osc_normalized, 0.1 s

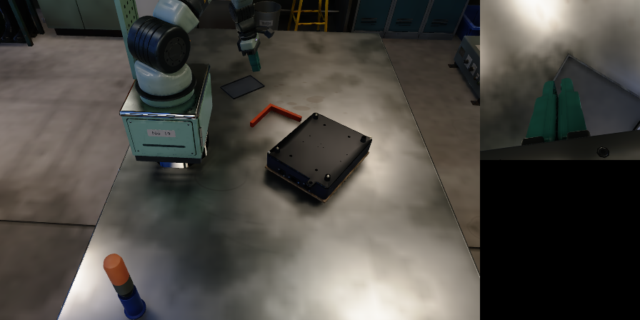R 234 394 71, 26 -8 -96, -18 -98 4, 6. Camera 266 -872 831, -5 70 -71, 100 7 -1

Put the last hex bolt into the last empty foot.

[0.086, -0.082, 0.051, -0.072, -0.063, -0.066, 0.92]
